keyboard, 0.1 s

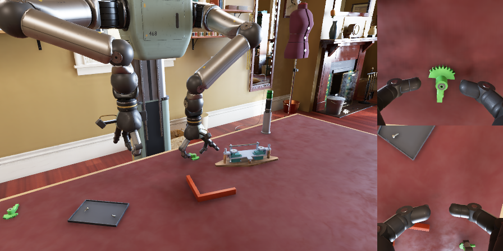R -189 353 709, 0 100 1, -54 -1 84, 23, tips 0 -21 129, 23 101 131, 0 19 130, -23 101 131. L 17 483 930, 1 100 0, -84 1 -54, 48, tips 0 34 129, 23 -103 129, 0 -32 130, -23 -103 129. Base. Camera 1256, -1 35 94, 100 2 0

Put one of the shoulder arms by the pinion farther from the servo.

L> f4
